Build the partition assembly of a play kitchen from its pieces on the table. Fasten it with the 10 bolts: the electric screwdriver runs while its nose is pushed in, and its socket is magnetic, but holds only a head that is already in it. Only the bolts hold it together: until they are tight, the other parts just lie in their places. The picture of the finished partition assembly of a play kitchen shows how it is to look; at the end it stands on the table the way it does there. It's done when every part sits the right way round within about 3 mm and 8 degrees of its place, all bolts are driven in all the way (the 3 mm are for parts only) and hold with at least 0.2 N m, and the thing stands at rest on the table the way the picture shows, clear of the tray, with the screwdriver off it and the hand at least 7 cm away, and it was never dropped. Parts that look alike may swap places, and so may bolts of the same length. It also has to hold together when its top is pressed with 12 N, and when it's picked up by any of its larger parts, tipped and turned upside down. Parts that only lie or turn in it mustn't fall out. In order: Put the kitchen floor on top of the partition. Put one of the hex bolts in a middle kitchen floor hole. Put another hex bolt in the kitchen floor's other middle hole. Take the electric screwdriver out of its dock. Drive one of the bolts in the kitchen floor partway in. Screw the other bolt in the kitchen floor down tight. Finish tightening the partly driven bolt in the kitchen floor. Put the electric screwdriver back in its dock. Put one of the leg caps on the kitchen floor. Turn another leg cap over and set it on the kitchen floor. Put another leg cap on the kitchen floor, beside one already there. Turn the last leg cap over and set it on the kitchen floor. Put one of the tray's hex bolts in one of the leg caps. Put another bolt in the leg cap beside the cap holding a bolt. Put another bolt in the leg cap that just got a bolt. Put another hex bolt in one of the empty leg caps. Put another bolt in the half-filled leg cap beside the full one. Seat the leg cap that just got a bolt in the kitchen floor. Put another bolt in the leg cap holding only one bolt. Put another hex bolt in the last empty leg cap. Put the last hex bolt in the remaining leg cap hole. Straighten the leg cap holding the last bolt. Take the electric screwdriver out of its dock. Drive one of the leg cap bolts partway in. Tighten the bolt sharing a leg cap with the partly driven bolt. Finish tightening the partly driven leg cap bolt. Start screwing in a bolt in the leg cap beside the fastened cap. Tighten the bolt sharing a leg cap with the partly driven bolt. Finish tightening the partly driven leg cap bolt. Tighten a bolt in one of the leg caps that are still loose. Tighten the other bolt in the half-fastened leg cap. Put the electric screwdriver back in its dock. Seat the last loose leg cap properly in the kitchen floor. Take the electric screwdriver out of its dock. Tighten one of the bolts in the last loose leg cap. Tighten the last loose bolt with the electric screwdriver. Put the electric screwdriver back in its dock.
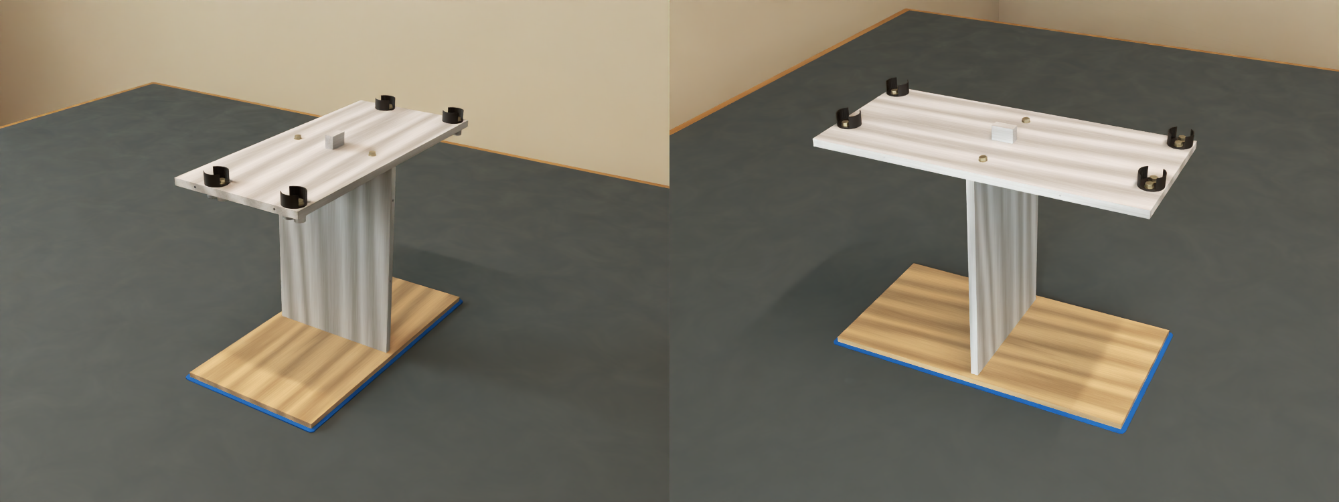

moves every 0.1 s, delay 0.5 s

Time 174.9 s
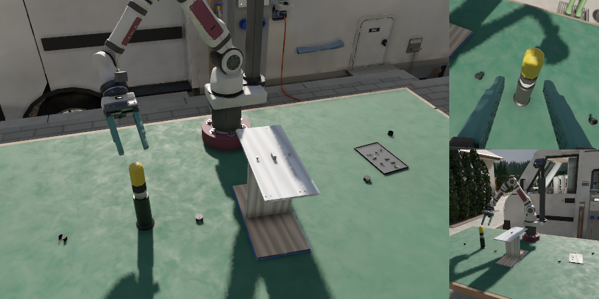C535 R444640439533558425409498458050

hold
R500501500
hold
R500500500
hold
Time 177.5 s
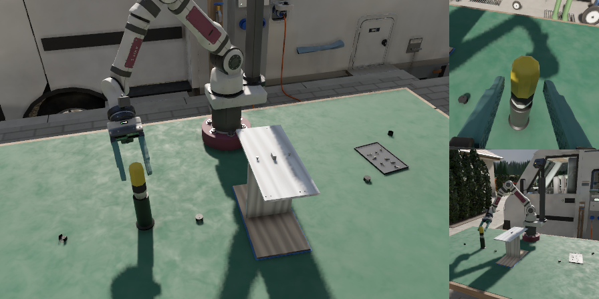C535 R448649427531554421407501464050

R500500500500500500460
R500500500500500500460
R500500500500500500460
R500500500500500500460
R500500500
hold
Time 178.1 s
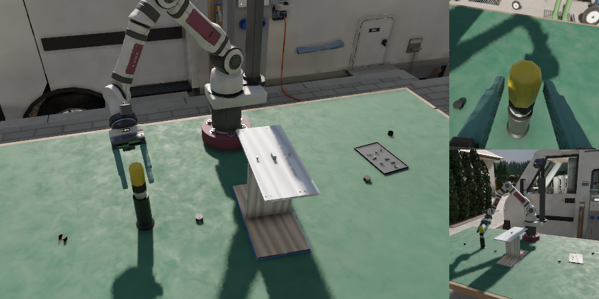C535 R449651423530554421407501464050

hold
hold
hold
hold
hold
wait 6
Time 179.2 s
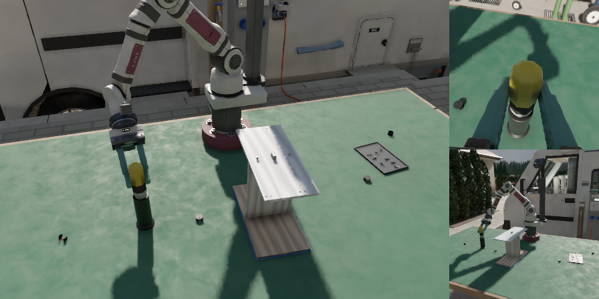C535 R449651423531554421407501464033

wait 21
R500498500
R500493500
R500485500
R500475499
R500468500
R499462501
R500459501
R502457501
R506456500499498499500
R512456499499495500500
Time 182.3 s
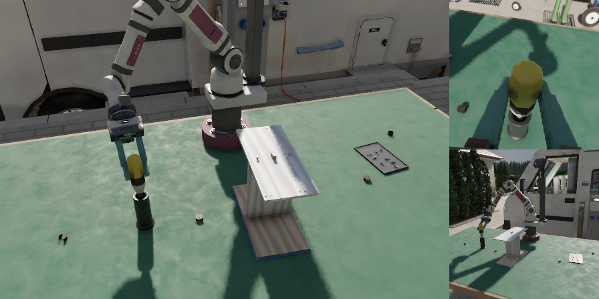C535 R449643423530554421407501464033

R520457499499493500500
R528459499499492500500
R535462500499491499500
R539463501499490499500
R541464502499489499500
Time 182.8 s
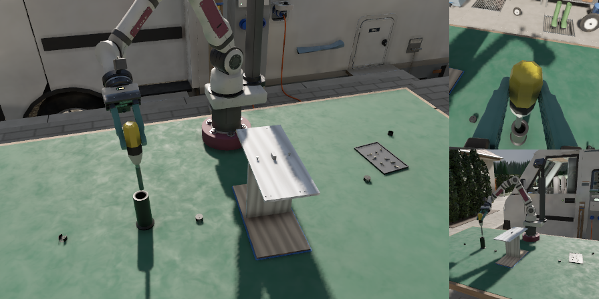C535 R451621424532554422407501463033

R544465502500489500500
R546469502500488500500
R547473504499487499500
R548478505499487499500
R549484504499487499500
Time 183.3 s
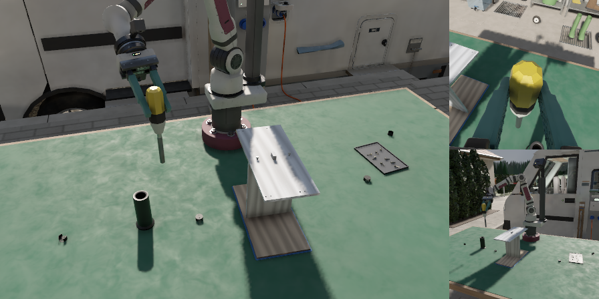C535 R468600424543554427414500449033

R551491504499486499500
R553497505500486499500
R551504505500486500500
R546512504500487499500
R539519503500489499500
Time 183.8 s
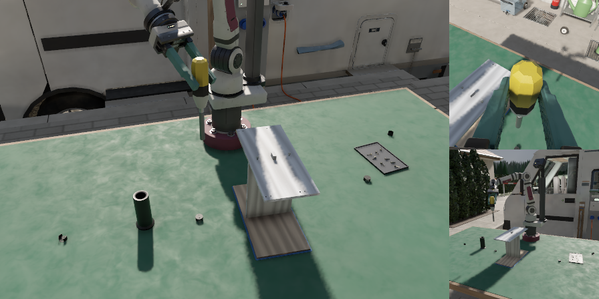C535 R495586426559554440428500430032

R528524502500492500500
R517524502500494500500
R507521502
R501517502
R498510501
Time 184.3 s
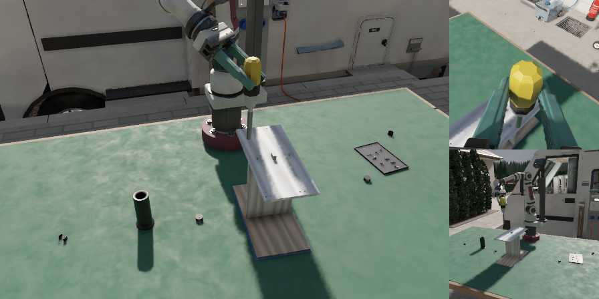C535 R519589428570554454445500417032

R498505501
hold
R500500500
hold
hold
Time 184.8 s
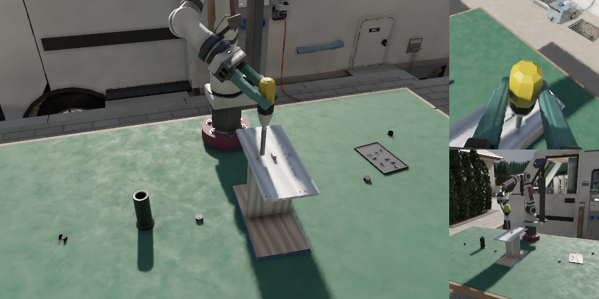C535 R525600429574554458451500413032

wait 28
R498500501
R495501503
R493502504
hold
hold
hold
hold
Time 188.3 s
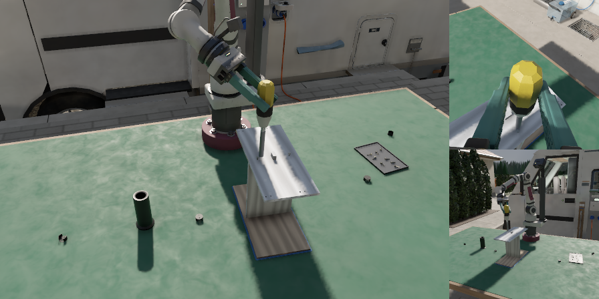C535 R525601429573554459451500413032

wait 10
R499499500
hold
hold
hold
hold
hold
hold
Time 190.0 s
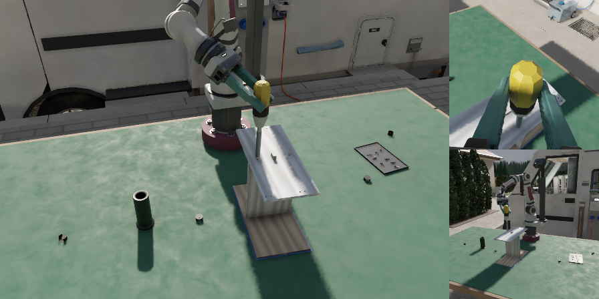C535 R523601430573554459451500413032

hold
hold
hold
hold
hold
R500500500
hold
R500500500
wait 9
R500501500
R500502500
R500502500
hold
hold
hold
hold
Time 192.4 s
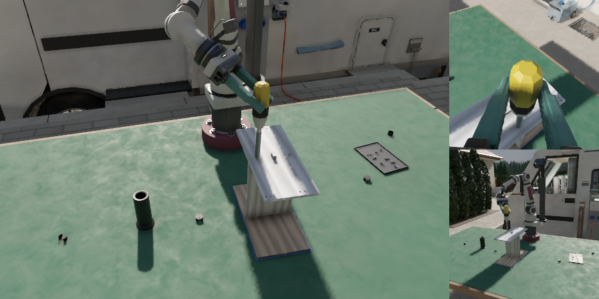C535 R523602430573554459451500413032

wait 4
R500500500
R500499500
R500498500
R500497500
hold
hold
hold
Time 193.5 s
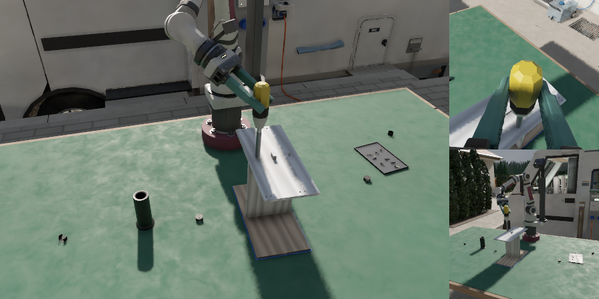C535 R523602430574554459451500413032

hold
hold
hold
hold
hold
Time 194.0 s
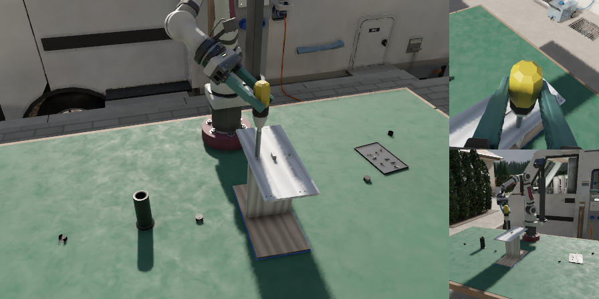C535 R523601430573554459451500413032

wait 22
R500499500
R500498500
R500497500
R500495500
R500493500
R501493500
R503494499
R505495498500500499500
R505497498
R503499498
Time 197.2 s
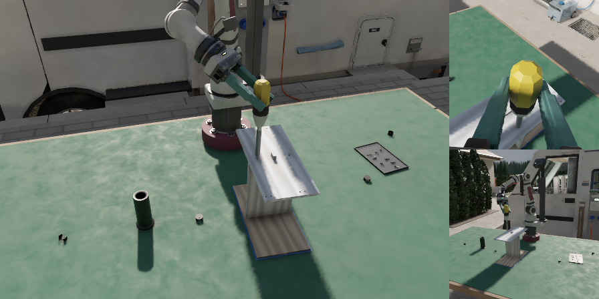C535 R523600430573554459451500413032

hold
hold
R500499500
hold
hold
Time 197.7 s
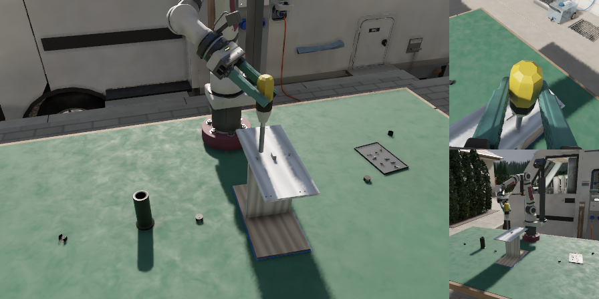C535 R525598430574553459451500413032

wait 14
R497503502
R493507504
R493508503
R496507501
hold
R500501500
hold
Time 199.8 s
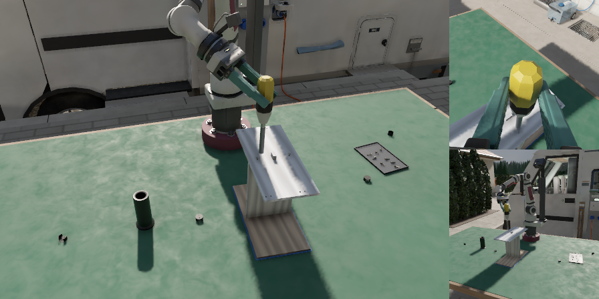C535 R524599430574553458451500413032

hold
hold
hold
hold
hold
hold
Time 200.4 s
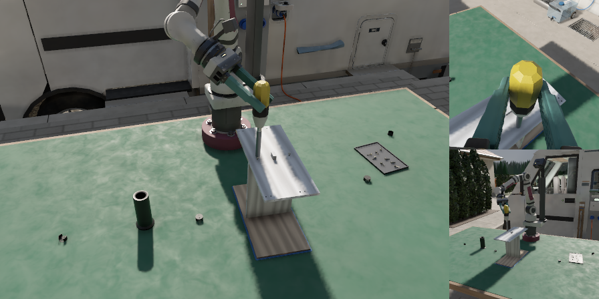C535 R523601430574553459451500413032

hold
hold
hold
hold
hold
R499500500
hold
R499500500
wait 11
R500499501
hold
hold
hold
hold
hold
hold
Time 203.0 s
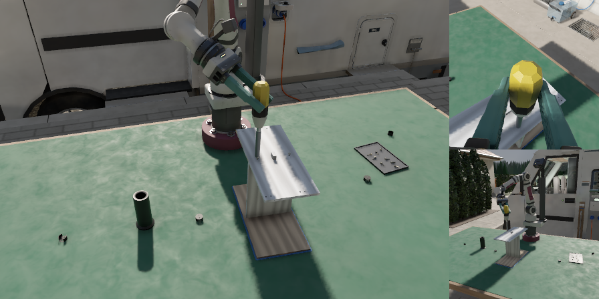C535 R523601431574553459451500413032

hold
hold
hold
hold
hold
hold
hold
hold
hold
R500499499
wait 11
R500501500
R500502500
R500502500
hold
hold
hold
hold
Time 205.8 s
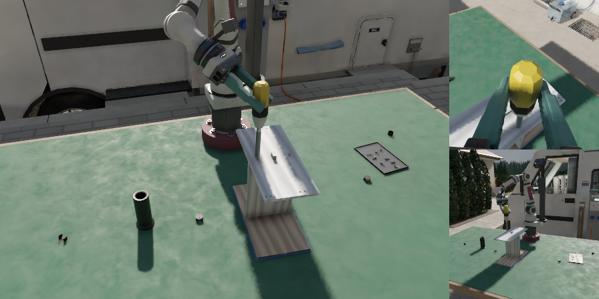C535 R523602430574553459451500413032

hold
hold
hold
hold
hold
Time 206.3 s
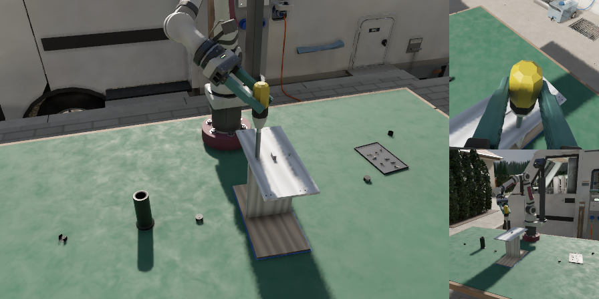C535 R523602430574553459451501413032

hold
hold
hold
hold
R500501500
R500500500
R500499500
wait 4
R500499500
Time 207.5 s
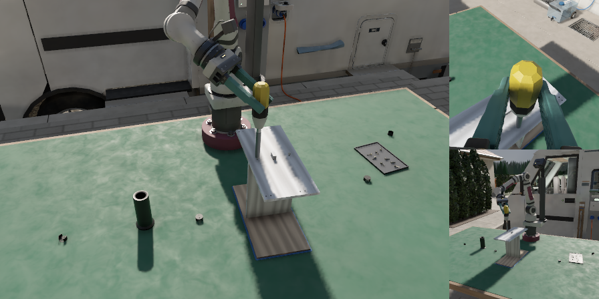C535 R523602430574553459451501413032

hold
hold
hold
hold
hold
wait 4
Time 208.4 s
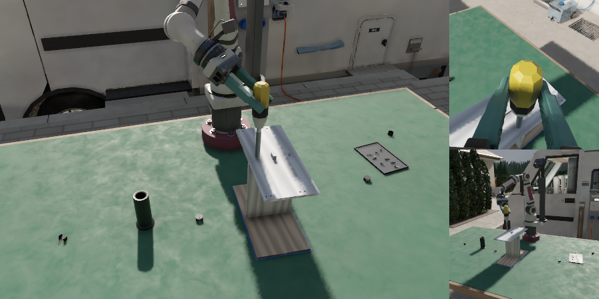C535 R523602430574553459451500413032

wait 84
R500498500
R499497500
R499496500
R500495500
R500494501
R501493500
R502493499
R504495499
R506497498
R506498498
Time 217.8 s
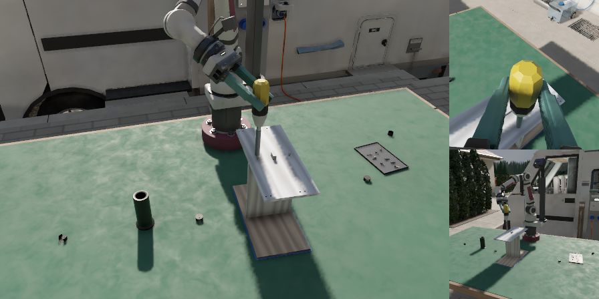C535 R522600430574553459451500413032

R504499498
hold
hold
hold
hold
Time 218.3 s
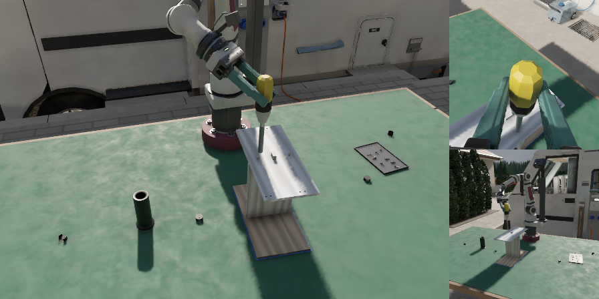C535 R525598430574553459451501413032

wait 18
R499500501
R495504504
R492507505
R494507504
R498506502
hold
hold
hold
